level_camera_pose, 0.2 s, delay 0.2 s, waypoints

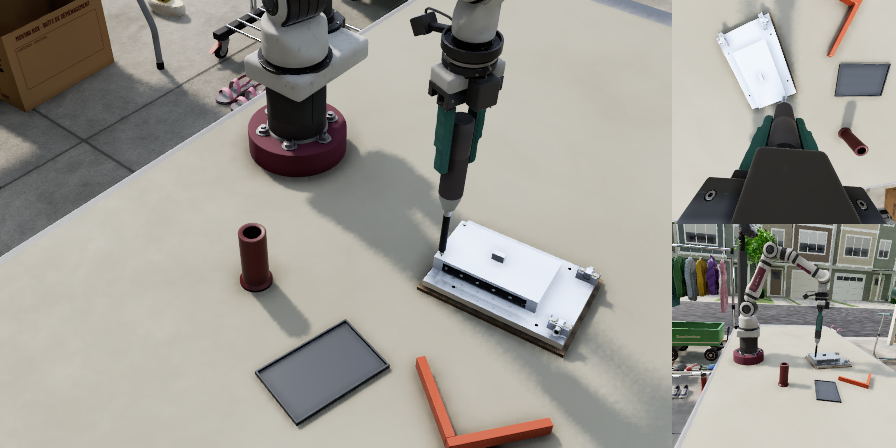R 158 603 758, 0 100 0, -86 0 -51, 33. Camera 821, 1 69 72, 100 -1 0
R539651439500600500414500449033

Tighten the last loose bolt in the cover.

R539651439500600500414500449000
